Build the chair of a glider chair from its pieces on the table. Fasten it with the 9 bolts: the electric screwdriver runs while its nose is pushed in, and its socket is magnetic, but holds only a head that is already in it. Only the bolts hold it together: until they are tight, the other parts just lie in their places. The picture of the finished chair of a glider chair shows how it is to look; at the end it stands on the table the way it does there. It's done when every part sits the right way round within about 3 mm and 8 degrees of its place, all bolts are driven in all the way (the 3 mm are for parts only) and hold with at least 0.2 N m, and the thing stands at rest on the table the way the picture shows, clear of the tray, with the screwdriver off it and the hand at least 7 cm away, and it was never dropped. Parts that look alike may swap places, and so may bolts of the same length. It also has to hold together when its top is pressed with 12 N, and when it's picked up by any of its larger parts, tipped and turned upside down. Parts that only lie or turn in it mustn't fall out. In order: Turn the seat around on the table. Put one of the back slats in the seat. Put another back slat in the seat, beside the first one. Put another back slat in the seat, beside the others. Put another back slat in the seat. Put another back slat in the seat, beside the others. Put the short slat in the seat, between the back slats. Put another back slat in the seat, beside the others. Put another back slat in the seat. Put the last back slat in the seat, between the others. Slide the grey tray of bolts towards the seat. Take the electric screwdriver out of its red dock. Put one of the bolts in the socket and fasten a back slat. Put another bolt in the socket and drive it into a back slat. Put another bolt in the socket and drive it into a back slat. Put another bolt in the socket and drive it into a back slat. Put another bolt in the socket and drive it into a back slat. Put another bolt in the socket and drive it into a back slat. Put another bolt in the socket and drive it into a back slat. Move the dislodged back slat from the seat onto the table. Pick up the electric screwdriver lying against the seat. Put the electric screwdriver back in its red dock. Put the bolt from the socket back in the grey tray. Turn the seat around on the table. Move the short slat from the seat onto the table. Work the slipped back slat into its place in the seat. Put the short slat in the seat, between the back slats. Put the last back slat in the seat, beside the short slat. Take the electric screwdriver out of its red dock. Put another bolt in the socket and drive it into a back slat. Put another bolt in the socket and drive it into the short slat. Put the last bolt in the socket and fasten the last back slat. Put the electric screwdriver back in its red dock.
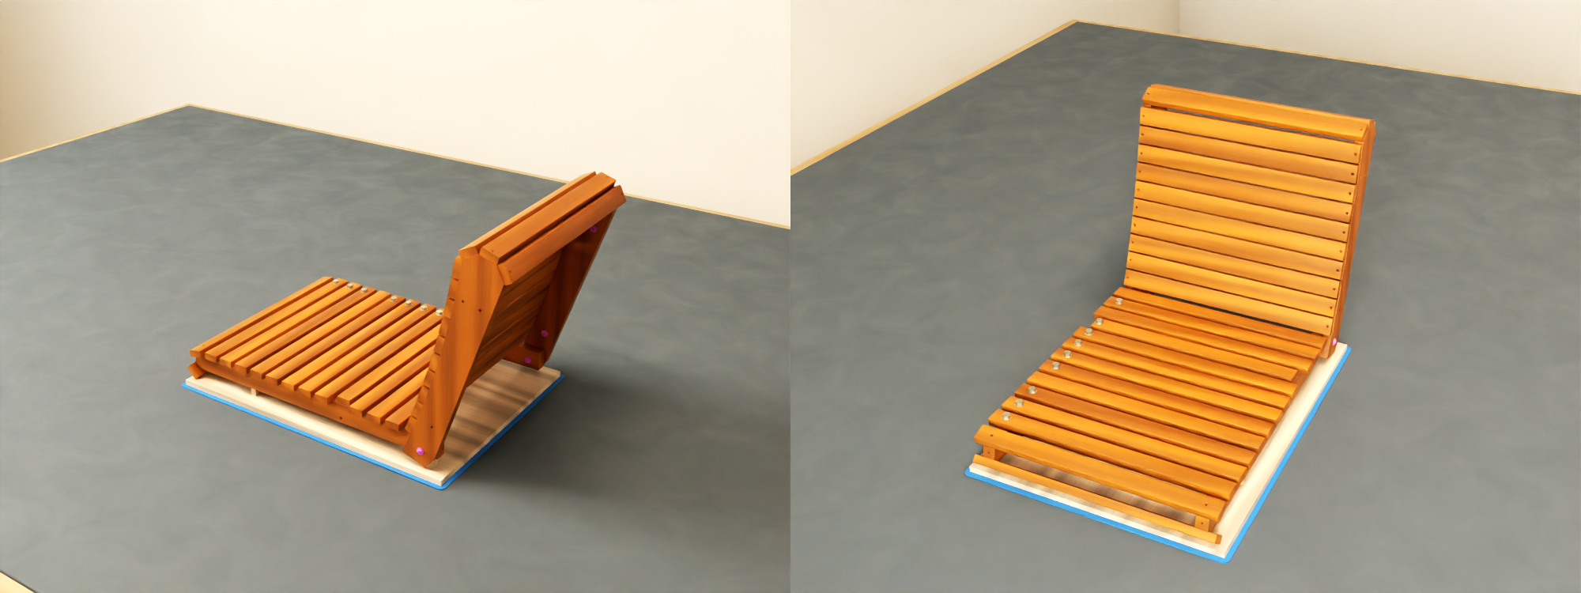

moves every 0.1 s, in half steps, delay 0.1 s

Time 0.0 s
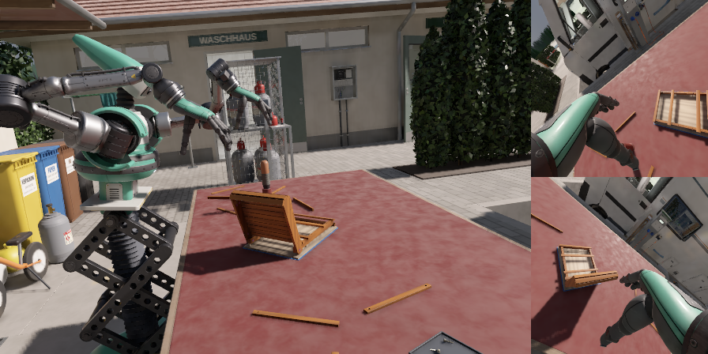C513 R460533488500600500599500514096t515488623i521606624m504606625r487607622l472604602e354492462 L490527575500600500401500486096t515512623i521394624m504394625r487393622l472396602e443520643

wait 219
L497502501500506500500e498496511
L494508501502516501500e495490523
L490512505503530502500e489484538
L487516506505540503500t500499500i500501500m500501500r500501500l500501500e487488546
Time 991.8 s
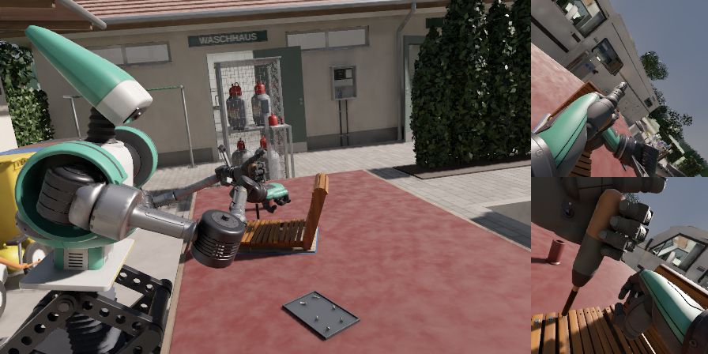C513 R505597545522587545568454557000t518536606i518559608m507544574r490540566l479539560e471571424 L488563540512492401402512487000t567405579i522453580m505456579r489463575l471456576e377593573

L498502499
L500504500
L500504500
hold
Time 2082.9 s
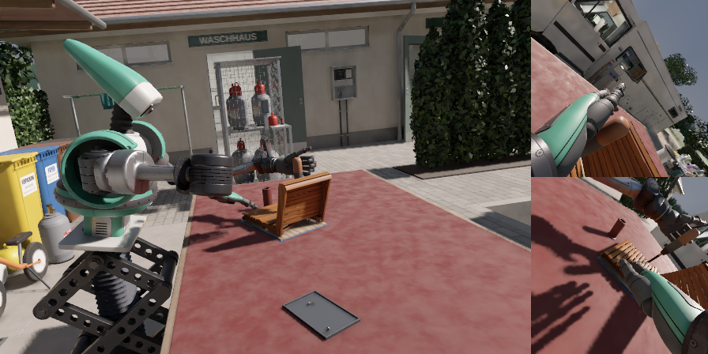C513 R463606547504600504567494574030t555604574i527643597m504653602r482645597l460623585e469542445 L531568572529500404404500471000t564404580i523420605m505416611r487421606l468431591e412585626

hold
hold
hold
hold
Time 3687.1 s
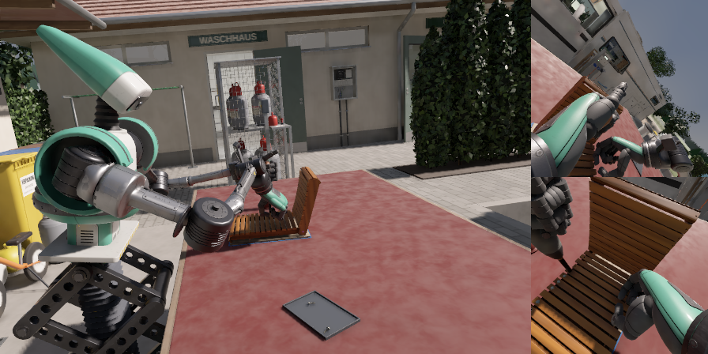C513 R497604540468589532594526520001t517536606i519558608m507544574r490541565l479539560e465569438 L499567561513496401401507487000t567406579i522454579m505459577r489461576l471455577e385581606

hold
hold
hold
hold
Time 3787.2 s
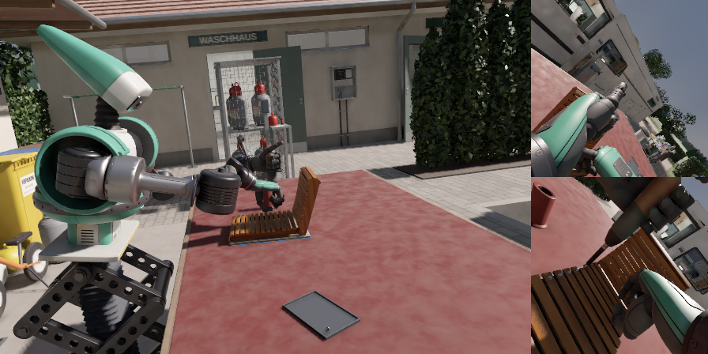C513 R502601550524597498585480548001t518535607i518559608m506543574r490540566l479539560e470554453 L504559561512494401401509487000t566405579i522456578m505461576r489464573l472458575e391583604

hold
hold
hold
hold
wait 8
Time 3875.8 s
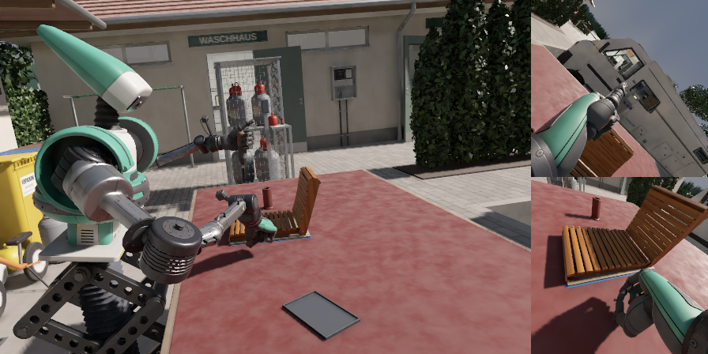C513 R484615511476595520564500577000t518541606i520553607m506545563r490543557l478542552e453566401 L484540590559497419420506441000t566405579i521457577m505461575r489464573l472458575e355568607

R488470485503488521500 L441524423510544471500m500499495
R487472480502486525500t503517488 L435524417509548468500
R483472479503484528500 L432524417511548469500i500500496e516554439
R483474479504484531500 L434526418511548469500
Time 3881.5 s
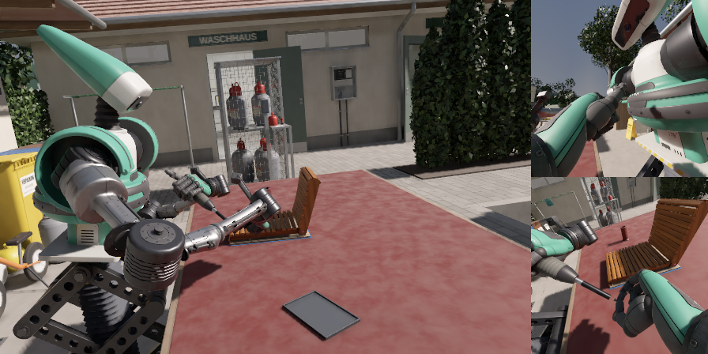C513 R472597500432566532544502590000t518541606i519553607m506545563r490543556l478542551e447564393 L425571509431535437483577562000t566405579i522457576m505462574r489465572l472458575e382602575

R495500497527522489500
R495500497528522487500
R494500498528522487500
R496500499527522489500
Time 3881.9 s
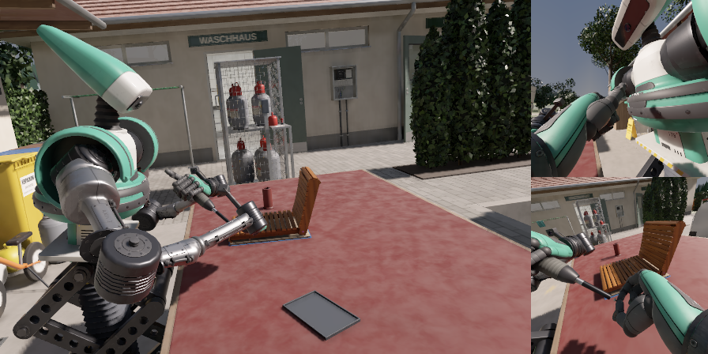C513 R472597500444564553556482581000t518541606i519553607m506545563r490543556l478542551e438565386 L425571509431535437483577562000t566405579i522457576m505461574r489465572l472458575e382602575

R496500499525522488500
R496500499525520488500
R496500499522518488500
R496502499521518490500i503484489
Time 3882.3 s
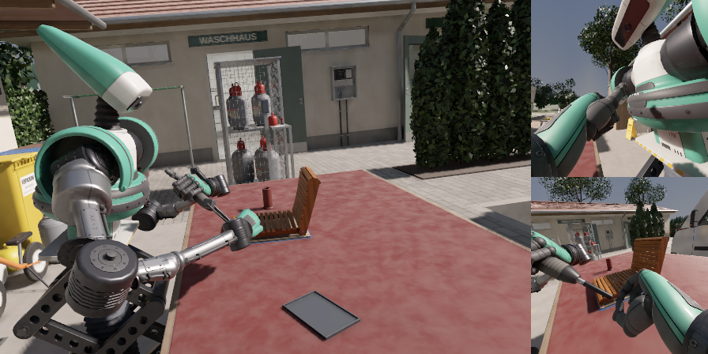C513 R471597501459558571564463567000t518541606i519553607m506545563r490543556l478542551e429568382 L425571509431535437483577562000t566405579i522457576m505461574r489465572l472458575e382602575

R497500501520516492500
R497500501518514490500
R500500500512510493500
hold
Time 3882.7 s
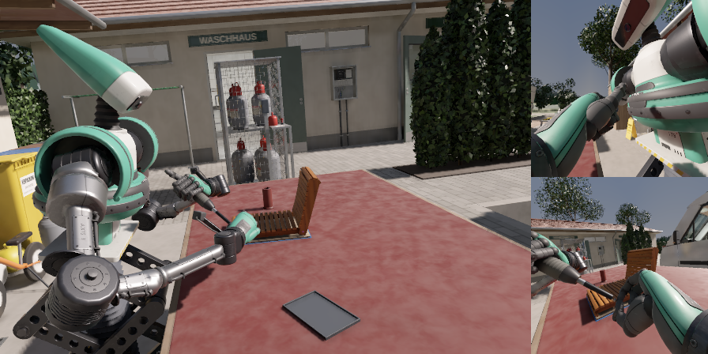C513 R472596501471550582568451554000t518541606i519553608m506545563r490543556l478542551e420574383 L425571509431535437483577562000t566405579i522457576m505462574r489465572l472458575e382602575

R500500500
hold
hold
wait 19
R500498500501498498500
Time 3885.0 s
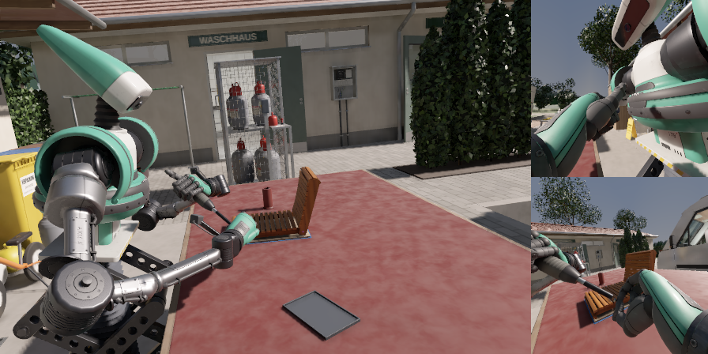C513 R472597501473548583569449552000t518541606i519553608m506545563r490543556l478542551e418576383 L425571509431535437483577562000t566405579i522457576m505462574r489465572l472458575e382602575

R501496503503490488500
R501496503505480477500e511518519
R499496504505476470500
R498496503504476472500
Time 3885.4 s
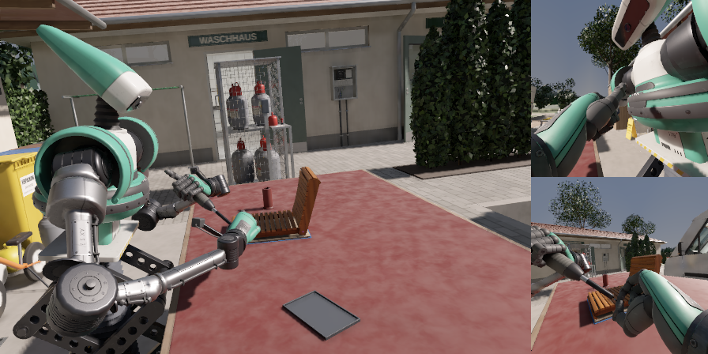C513 R472596501471549582558441556000t518541606i519553608m506545563r490543556l478542551e418578385 L425571509431535437483577562000t566405579i522457576m505462574r489465572l472458575e382602575

R496496502502486482500t503517488
R496496502
R494496501
R494498501
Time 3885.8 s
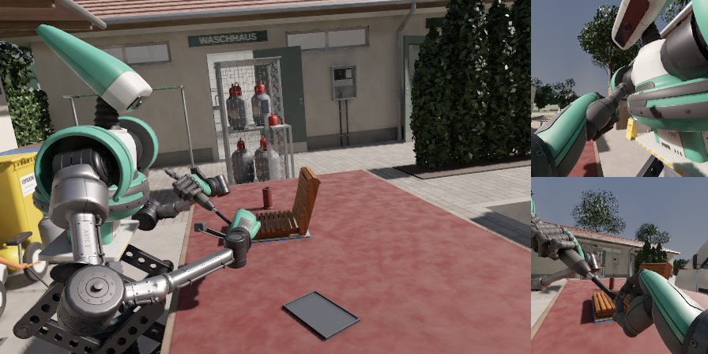C513 R471596502470551580547435560000t518541606i519553608m506545563r490543556l478542551e420580388 L425571509431535437483577562000t566405579i522457576m505461574r489465572l472458575e382602575

R497496501
R501496503
hold
R501496503
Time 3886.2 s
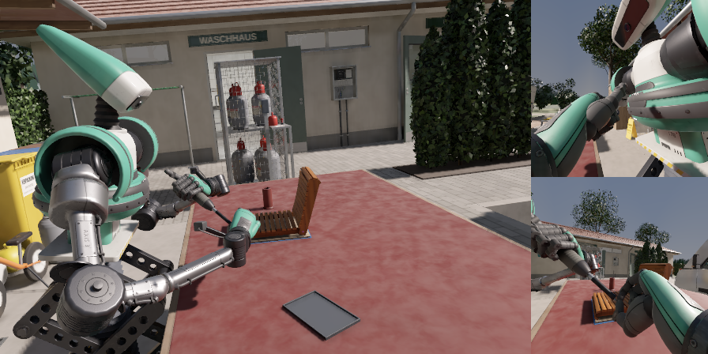C513 R471595502470551580547435559000t518541606i519553608m506545563r490543556l478542551e420580388 L425571509431535437483577562000t566405579i522457576m505462574r489465572l472458575e382602575

R501496503
R502496504501502503500
R502498501498510513500
R498500499496518524500
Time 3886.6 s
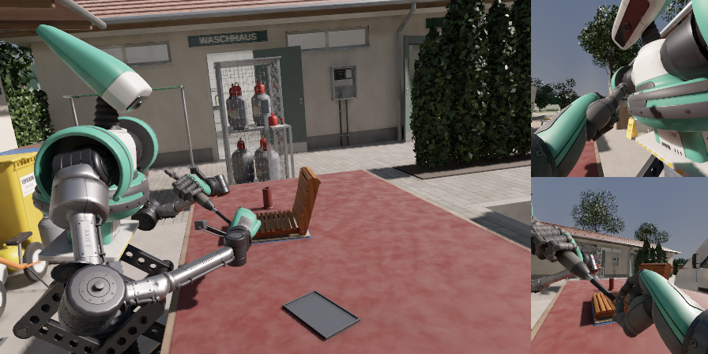C513 R472595502469551581548435559000t518541606i519553608m506545563r490543556l478542551e421580388 L425571509431535437483577562000t566405579i522457576m505462574r489465572l472458575e382602575

R495502497495524530500 L498498499
R493502496496524528500
R495502497498516518500
R496502499498506506500
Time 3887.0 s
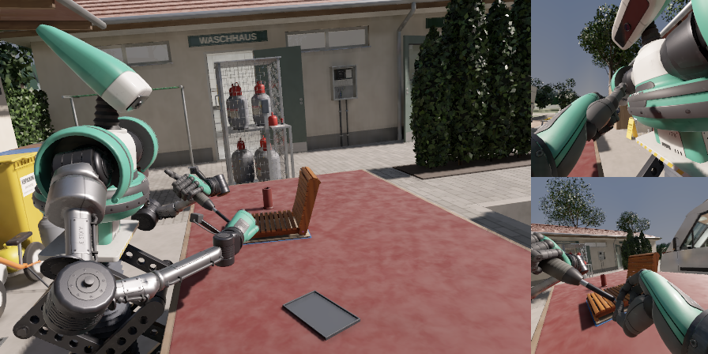C513 R471595502473547584568448552000t518541606i519553608m506545563r490543556l478542551e418576384 L425571509431536437483577562000t566405579i522457575m505462574r489465572l472458575e382602575

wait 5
Rt504518488
hold
hold
hold
Ri503484488
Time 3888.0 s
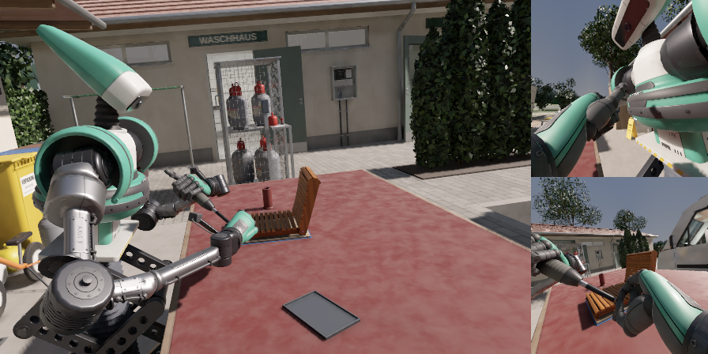C513 R471595502473548584569449551000t518541606i519553608m506545563r490543556l478542551e418575383 L425571509431535437482577562000t566405579i522457575m505462574r489465572l472458575e382602575

hold
hold
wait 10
R499498502495496504500
R499498502485486509500
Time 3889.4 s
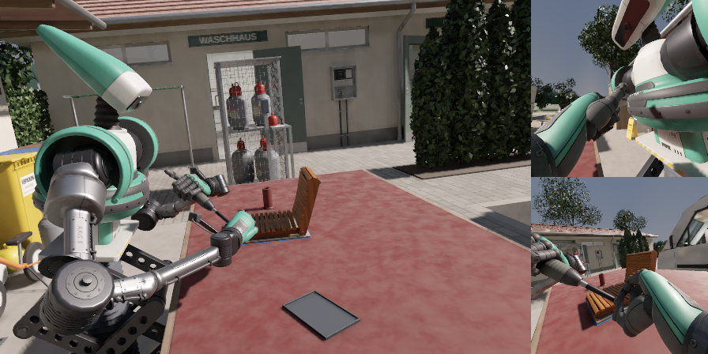C513 R471595502473548584569449552000t518541606i519553608m506545563r490543556l478542551e418575383 L425571509431535437482577562000t566405579i522457575m505462574r489465572l472458575e382602575

R499498502475478512500
R501498503472476513500
R500498500479484510500
R498498499493496503500e516484498
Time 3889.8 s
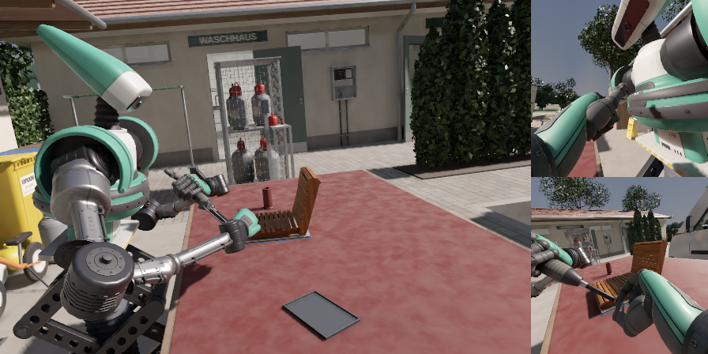C513 R470596502458557571564464567000t518541606i519553608m506545563r490543556l478542551e428568382 L425571509431535437482576562000t566405579i522457575m505462574r489465572l472458575e381602575

R498498499500500500500
R499498502490492505500
R501498503479482510500 Li500500496
R502498504472478513500
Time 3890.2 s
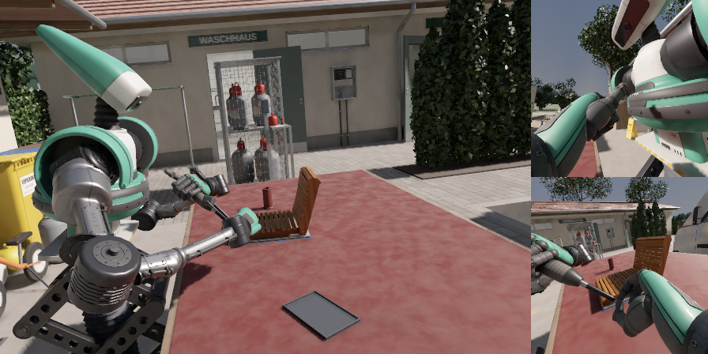C513 R470595501453559565562470572000t518541606i519553608m506545563r490543556l478542551e431566383 L425571509431535437482576562000t566405579i522457575m505462574r489465572l472458575e382602575

R502500501480486508500
R500498500494498501500
R499500497507506497500
hold
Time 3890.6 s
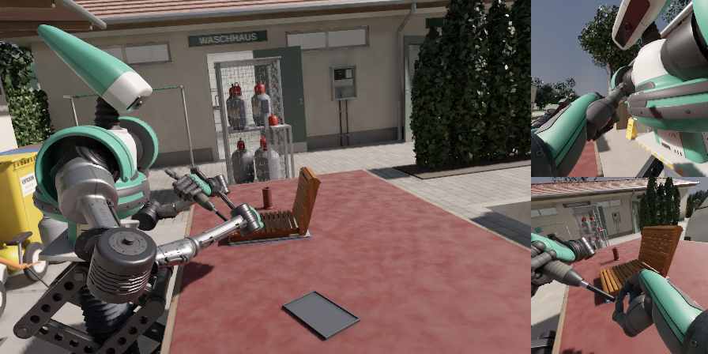C513 R470596501446562557558478578000t518541606i519553608m506545563r490543556l478542551e437564385 L425571509431535437482577562000t566405579i522458575m505462574r489465572l472458575e382602575

hold
R500500500
hold
Ri503484489
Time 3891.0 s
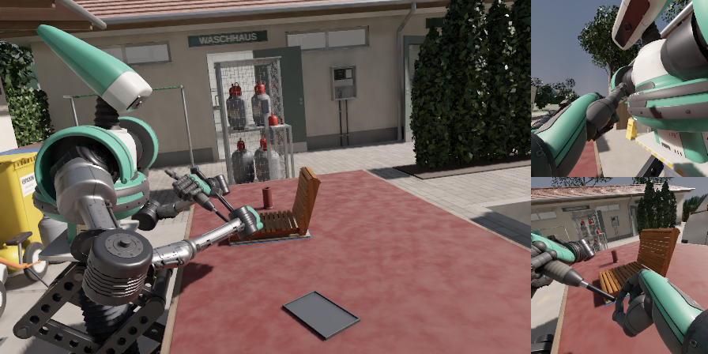C513 R470596501447562558559477577000t518541606i519553608m506545563r490543556l478542551e436564384 L425571509431535437483577562000t566405579i522458575m505462574r489465572l472458575e382602575

hold
Rt503518487
L500498500499500497500
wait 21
R497498501
hold
hold
R497498501
Rt502511493i502490494
Rt500502499i500498499
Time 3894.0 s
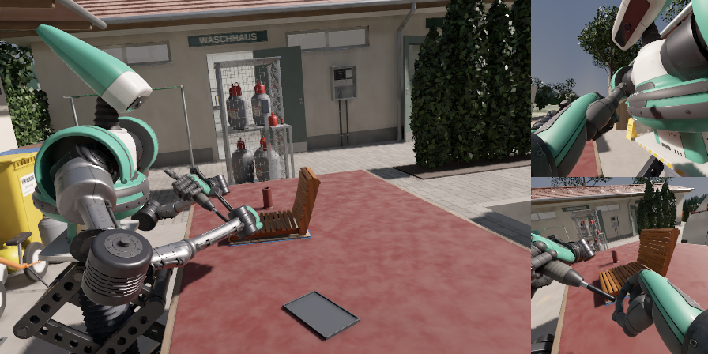C513 R470595501447562558559477577000t518541606i519553608m506545563r490543556l478542551e436564384 L425571509431535437483577562000t566405579i522458575m505462574r489465572l472458575e382602575

Rt500499500i500501500
R499500502t500498500i500502500
Rt500497500i500503500
Rt500497500i500503500
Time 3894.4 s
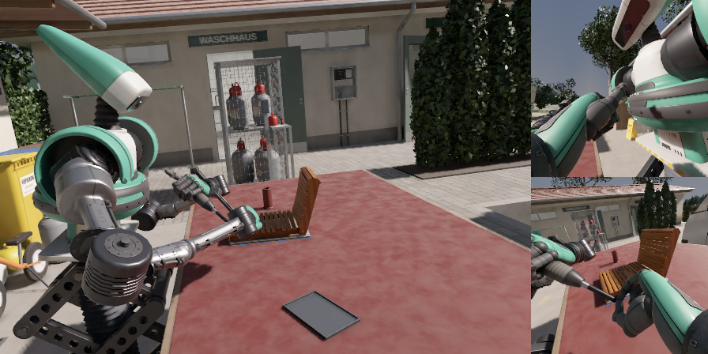C513 R470595501447562558559477577000t518540606i519554608m506545563r490543556l478542551e436564384 L425571509431535437482577562000t566405579i522458575m505462574r489465572l472458575e382602575

Rt500497500i500503500
Rm500499505r500500503l500498504
Rm500498507r500499504l500499503
Rm500499508r500498507l501498506
R502496497m500500506r500499504l500500503 L498494503
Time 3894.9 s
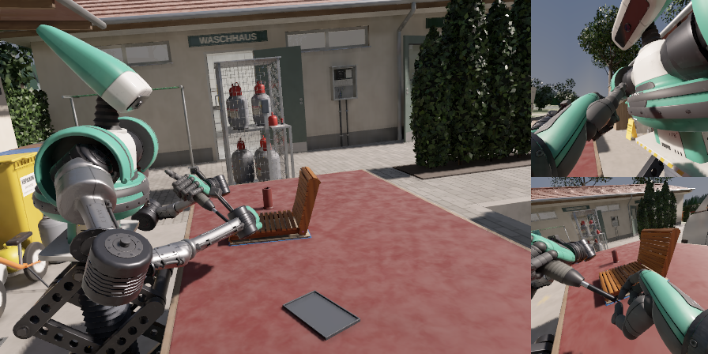C513 R470595501447562558559477577000t518536606i519558608m506544567r490542558l478540553e436564384 L425571509431535437483577562000t566405579i522458575m505462574r489465572l472458575e382602575

R508492491m500500505r500501504l500500503 L492486512500498500500
R518486488498502499500r500500502l500500502 L497480522499494504500
R525480490492508497500r500500502 L523478534500486512500
R532480499487516494500 L551480543498480518500
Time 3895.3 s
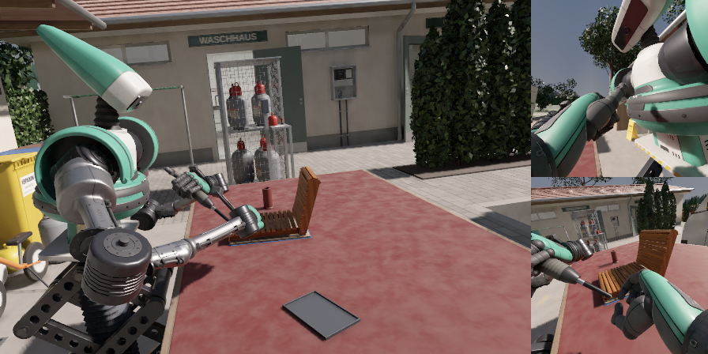C513 R471594500448562558559478577000t518536606i519558608m506543574r490542564l478540557e436563384 L424569511431534436480577561000t566405579i522458575m505462574r489465572l472458575e380602576

R532488514479522491500r500499501l500500501 L573482550499474523500
R529498529475528491500r500499501 L585484553498472525500
R527502539472532489500 L589484554499470528500
R526504544470536487500r500500501l501499501 L591484555499470528500
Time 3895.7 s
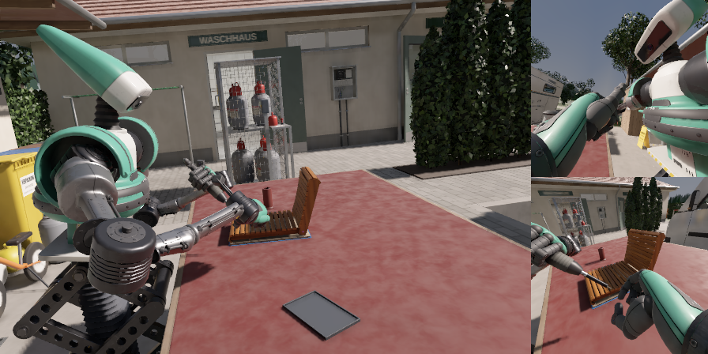C513 R479592503461573556571485569000t518536606i519558608m506543574r490540565l478540559e442557385 L440564521440521423456572554000t566405579i522458575m505462574r489465572l472458575e383601579

R527504546468538486500 L592484553499470528500i500500496
R530504546468538486500 L592484553497470527500e522490521
R531504547468538486500 L590484552499468528500
R531504547468538486500 L589484554499468528500
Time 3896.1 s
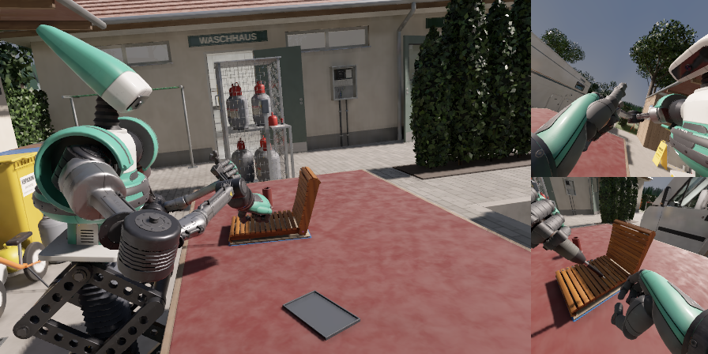C513 R485594511480587546585492552000t518536606i519558608m506543574r490540566l479539560e452560396 L459561531454509412433561541000t566405579i522458575m505462574r489465572l472458575e388599583

R529506547468538486500 L589484554499468528500
R529508547468538486500e557510607 L591482555499468528500
R529508547468538486500 L591482555499468528500
R529508547468536486500 L592484553499468528500
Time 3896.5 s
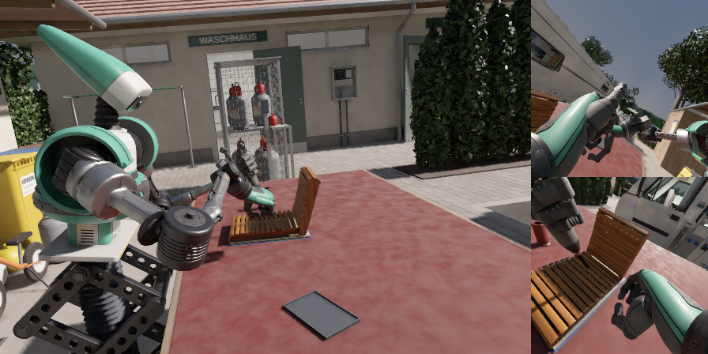C513 R491595519496595532594493534000t518536606i519558608m506543574r490540566l479539560e460563410 L475558540470501405417548527000t566405579i522458575m505462574r489465572l472458575e391597586

R526510544469534489500 L590484552500468529500
R524508540471530490500 L589484551500470529500
R520508535473528490500 L584484548500472526500
R518506531476526489500 L575488542499474523500e521472533
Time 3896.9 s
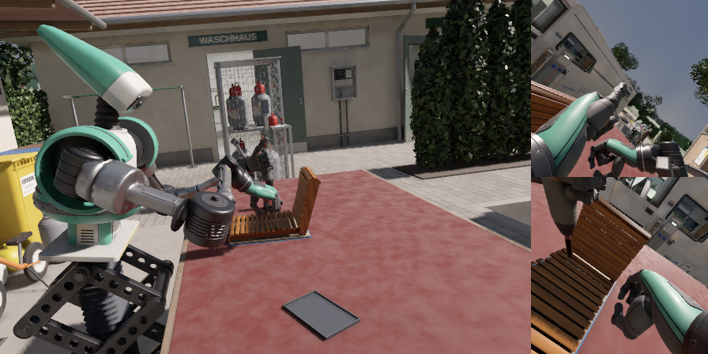C513 R498597527509599512599490513000t518536606i519558608m506543574r490540566l479539560e467562433 L494555551490495401405531508000t566405580i522458575m505462574r489465572l472458575e397593591

R516508527479522491500 L566494538500474522500
R515506524483518493500 L555502533502478518500
R513504520484516495500 L545510527502482516500i500500496
R510502518487514494500 L531518515501488510500
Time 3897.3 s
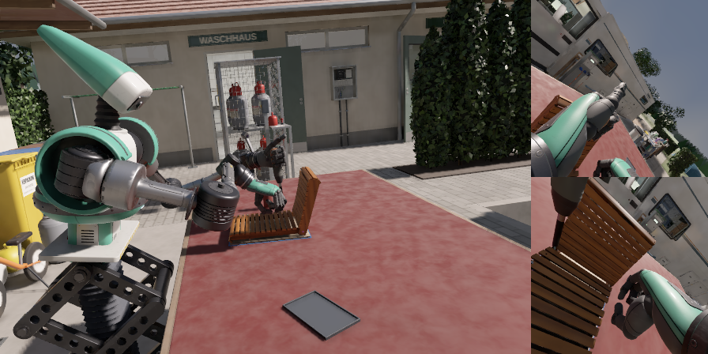C513 R502599533515599495599485499000t518536606i519558608m506543574r490540566l479539560e468561449 L508554559507494400402516492000t566405580i522458575m505462574r489465572l472458575e402588596

R507500514491512496500 L514522507
R506500509495508497500 L504520501
R502498504497504498500 L498512499503498502500
L498502499
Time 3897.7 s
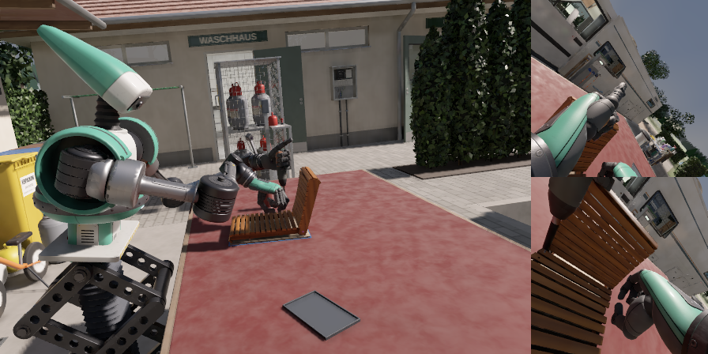C513 R504599535517598487598482492000t518536606i519558608m506543574r490540566l479539560e467559458 L513558561512494401402512487000t566405580i522458575m505462574r489465572l472458575e403588596

R500498500
hold
hold
hold
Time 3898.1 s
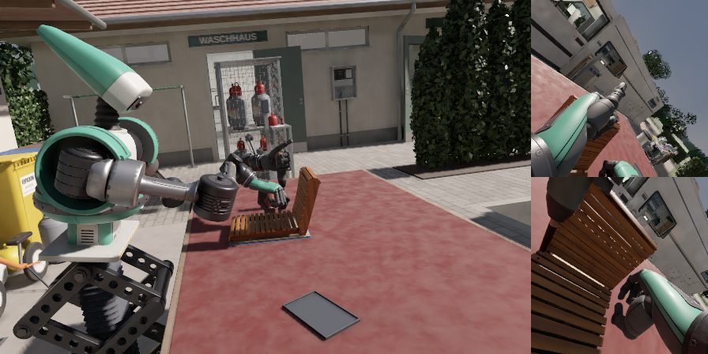C513 R504599535517598486598481492000t518536606i519558608m506543574r490540566l479539560e467559458 L513559561513495401402511487000t566405580i522458575m505462574r489465572l472458575e402588596

hold
L498498499502500501500
hold
hold
hold
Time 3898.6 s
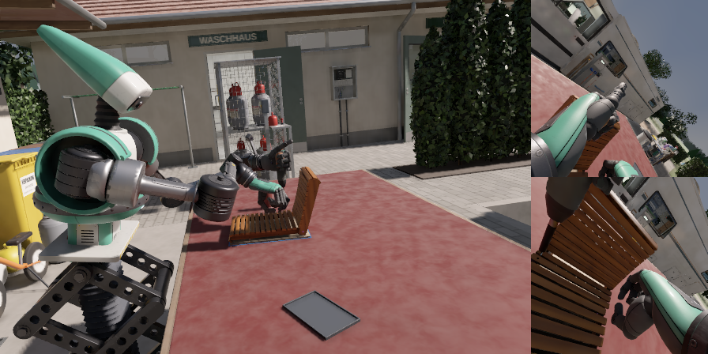C513 R504599535517598486598481492000t518536606i519558608m506543574r490540566l479539560e467559458 L513559561513495401401510487000t566405580i522458575m505462574r489465572l472458575e402588596

hold
hold
hold
hold
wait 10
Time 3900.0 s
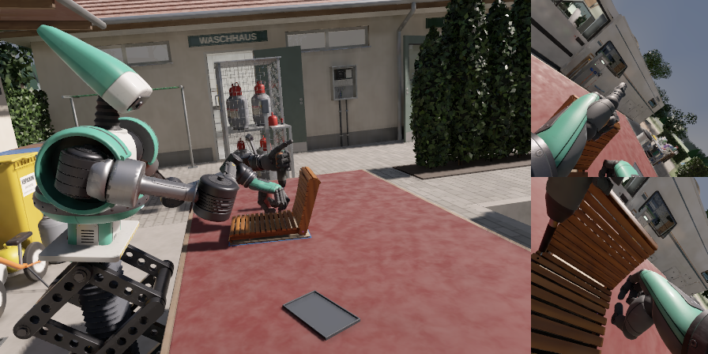C513 R504599535517598486598481492000t518536606i519558608m506543574r490540566l479539560e467559458 L513559561513495401401510487000t566405580i522458575m505462574r489465572l472458575e402588596

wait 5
L498502496503500499500
L496508495504500501500
L498508496
L498506499
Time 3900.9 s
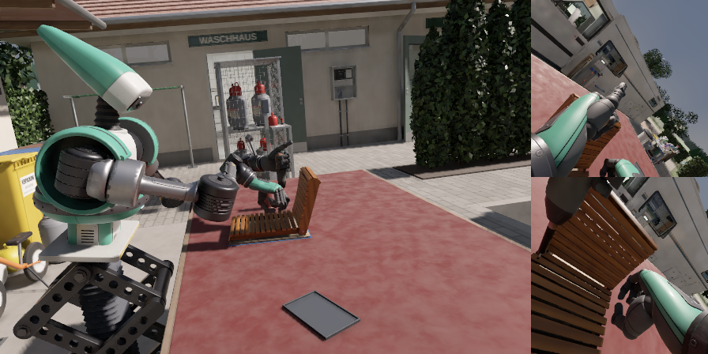C513 R504599535517598486598481492000t518536606i519558608m506543574r490540566l479539560e467559458 L512560560513496401401511487000t566405580i522458575m505462574r489465572l472458575e402588596

hold
L498504499
L499504497
L499504497
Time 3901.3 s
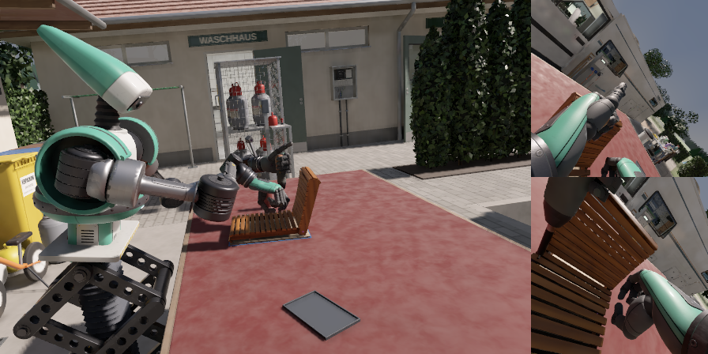C513 R504599535517598486598481492000t518536606i519558608m506543574r490540566l479539560e467559458 L512561560513496401401510487000t566405580i522458575m505462574r489465572l472458575e401589596

L500504500
hold
hold
L500502500
